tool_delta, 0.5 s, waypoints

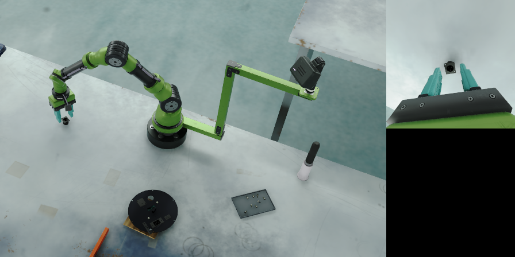R -403 1577 1416, 0 100 -1, -78 -1 -62, 44. Camera 2383, 6 75 66, 100 -9 0

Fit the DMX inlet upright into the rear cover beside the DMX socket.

R500499509501500501495
